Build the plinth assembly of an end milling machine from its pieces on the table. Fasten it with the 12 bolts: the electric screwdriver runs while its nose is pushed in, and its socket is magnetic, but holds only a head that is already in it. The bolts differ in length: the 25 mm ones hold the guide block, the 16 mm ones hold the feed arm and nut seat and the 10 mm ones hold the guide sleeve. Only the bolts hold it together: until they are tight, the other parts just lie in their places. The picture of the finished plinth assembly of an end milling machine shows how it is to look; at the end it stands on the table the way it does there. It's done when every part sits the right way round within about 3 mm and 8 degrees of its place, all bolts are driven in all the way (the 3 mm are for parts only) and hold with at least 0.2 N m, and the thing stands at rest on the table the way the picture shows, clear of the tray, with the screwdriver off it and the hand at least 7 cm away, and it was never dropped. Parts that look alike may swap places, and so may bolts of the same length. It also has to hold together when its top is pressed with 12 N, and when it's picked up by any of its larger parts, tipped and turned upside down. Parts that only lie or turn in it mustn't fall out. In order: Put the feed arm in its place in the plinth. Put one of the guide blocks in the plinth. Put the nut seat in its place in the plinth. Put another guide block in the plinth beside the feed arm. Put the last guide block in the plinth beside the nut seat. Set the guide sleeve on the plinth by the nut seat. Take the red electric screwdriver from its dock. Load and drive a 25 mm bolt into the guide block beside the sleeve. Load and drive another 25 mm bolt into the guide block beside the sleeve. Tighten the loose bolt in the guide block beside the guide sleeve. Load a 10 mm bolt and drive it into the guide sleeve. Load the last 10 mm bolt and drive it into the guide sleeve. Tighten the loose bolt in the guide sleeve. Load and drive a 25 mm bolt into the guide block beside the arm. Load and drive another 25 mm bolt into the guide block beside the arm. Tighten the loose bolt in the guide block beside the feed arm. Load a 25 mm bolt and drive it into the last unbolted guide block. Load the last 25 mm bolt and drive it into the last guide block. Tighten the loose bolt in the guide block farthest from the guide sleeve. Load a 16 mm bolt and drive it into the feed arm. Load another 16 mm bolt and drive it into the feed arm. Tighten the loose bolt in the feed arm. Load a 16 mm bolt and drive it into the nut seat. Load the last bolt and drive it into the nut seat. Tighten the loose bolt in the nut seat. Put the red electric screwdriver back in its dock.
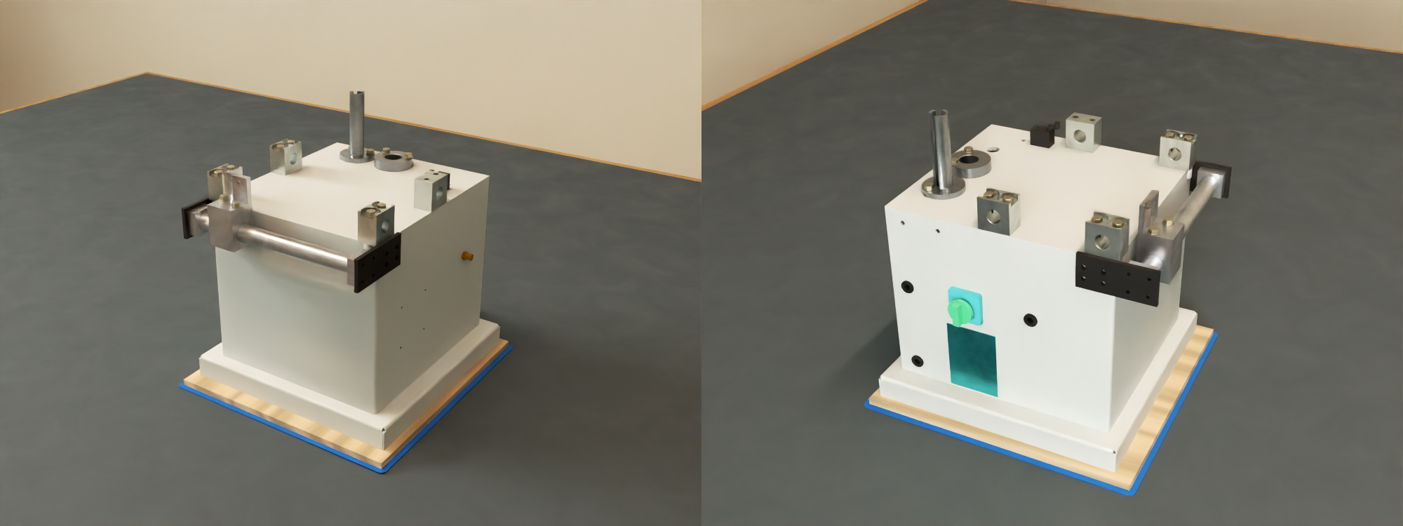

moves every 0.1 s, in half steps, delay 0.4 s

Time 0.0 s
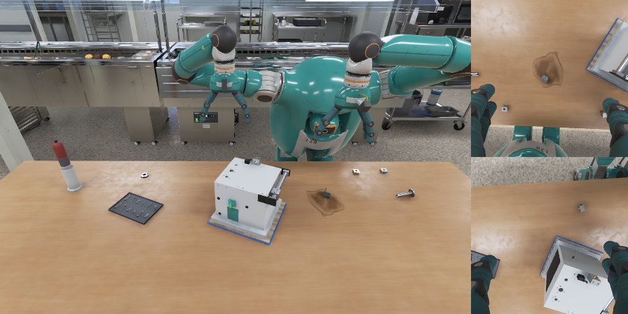C533 R491590446500600500600500500126t500425646i512574647m488574647e451566499 L576590415500600500400500500126t500575645i512426647m488426647e649540430

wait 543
R500502500 L500502500
hold
Re498488508 L500502500e502492499
Re499478513 Le502484499
R500502500e498472516 L500502500e501478502
Re498470516 Le501480502
Re498462518 Le501476502
R500502500e499456520 Le499474503
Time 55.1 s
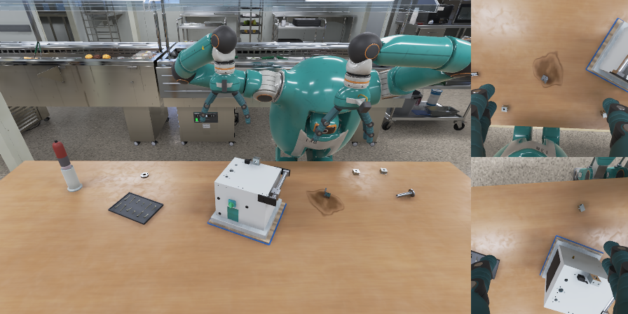C533 R491590446500600500600500500126t500425646i512574647m488574647e451565500 L576590415500600500400500500126t500575645i512426647m488426647e649540430

Re501452519 Le499472506
R500502500e502450518 L500504500e498472508
Re501450516 Le497472509
R500500500e502450513 Le497474509
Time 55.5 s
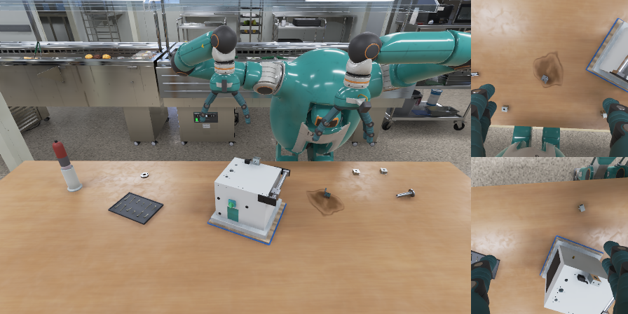C533 R491590446500600500600500500126t500425646i512574647m488574647e451556504 L576590415500600500400500500126t500575645i512426647m488426647e649533431

Re502452513 L500498500e496474512
R500500500e504460509 L500500500e497482509
R500498500e503470508 L500498500
hold
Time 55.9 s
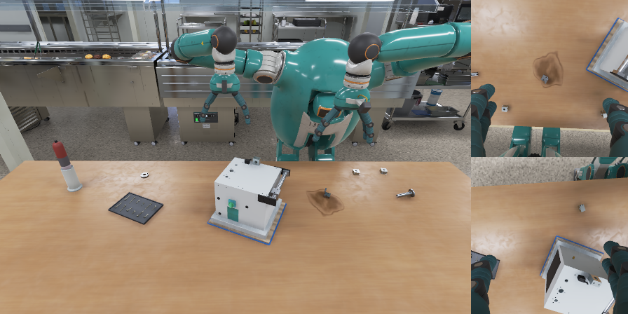C533 R491590446500600500600500500126t500425646i512574647m488574647e451548507 L576590415500600500400500500126t500575645i512426647m488426647e649528432

R500496500e501490504
hold
R500496500
hold
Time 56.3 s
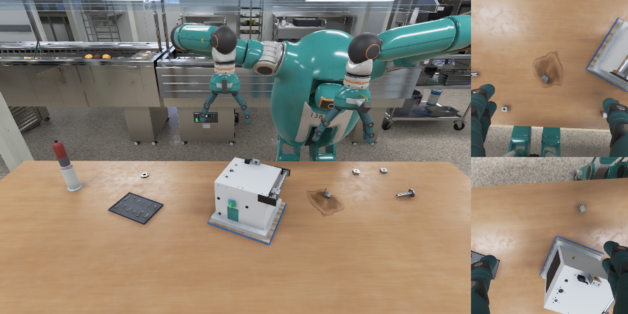C533 R491590446500600500600500500126t500425646i512574647m488574647e452538509 L576590415500600500400500500126t500575645i512426647m488426647e648523435

hold
hold
hold
hold
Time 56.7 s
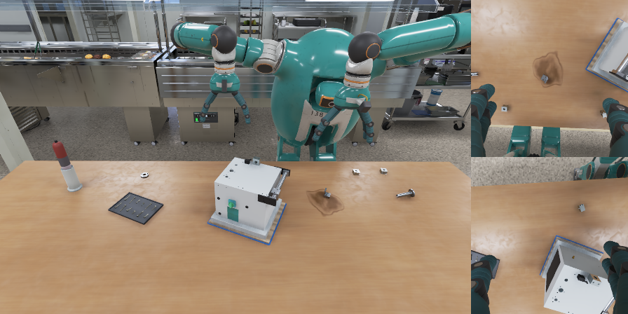C533 R491590446500600500600500500126t500425646i512574647m488574647e452538509 L576590415500600500400500500126t500575645i512426647m488426647e647523435

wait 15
L501504502498504501500t500494500i500506500m500506500
L502516506496512501500t500488500i500512500m500512500
L504532514491526501500t500488500i500512500m500512500
L507556524482544502500t500490500i500511500m500511500
L510572529476556504500t500493500i500511500m500511500
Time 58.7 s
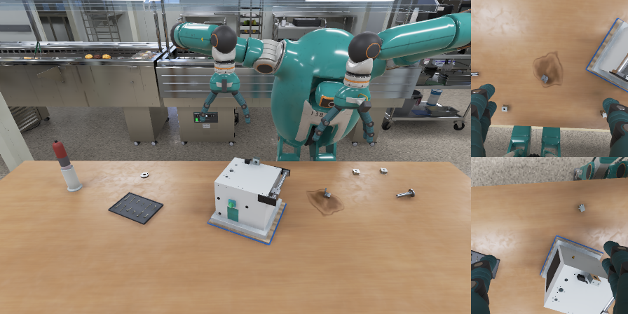C533 R491590446500600500600500500126t500425646i512574647m488574647e452538510 L576590415500600500400500500126t500575645i512426647m488426647e648523435

L511580534474562501500t500495500i500511500m500511500
L508582533473566499500t500495500i500511500m500511500
L506584534471566496500t500494500i500511500m500511500
L506584534470564491500t500492500i500511500m500511500e483524492
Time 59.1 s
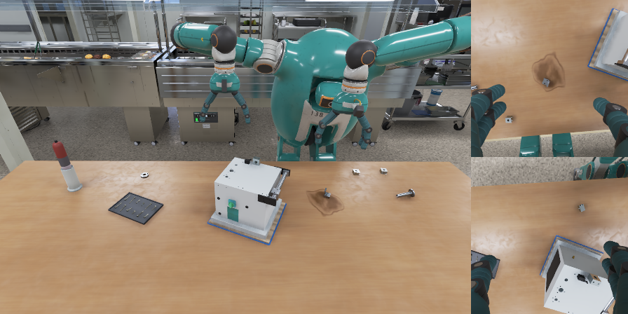C533 R491590446500600500600500500126t500425646i512574647m488574647e452538510 L577599419498600490403500525103t500561646i512441647m488441647e652526433

L506584537469562490500t500492500i500511500m500511500
L505582533469560487500t500491500i500512500m500512500
L505574526473550489500t500491500i500512500m500512500
L504562517479538490500t500491500i500512500m500512500
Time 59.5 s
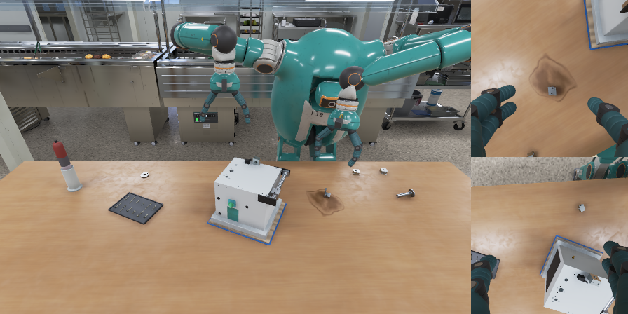C533 R491590446500600500600500500126t500425646i512574647m488574647e452538510 L578615424491596475422509562086t500555646i512452647m488452647e653531432

L502542506487520494500t500491500i500513500m500513500
L498524501494508499500t500489500i500513500m500513500
L499510498t500488500i500512500m500512500
Lt500487499i500506499m500506499
